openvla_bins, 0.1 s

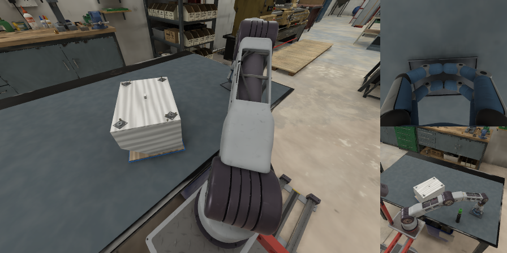R 300 -283 862, 6 76 65, -85 37 -37, 0, tips 18 -8 130, 18 7 130, -18 9 131, -18 -9 131. Base. Camera 439, 0 -70 -72

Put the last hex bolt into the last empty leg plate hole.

127 127 126 128 127 127 0 128 128 128 128 128 128 128 128 128 128 129 128 128 128 128
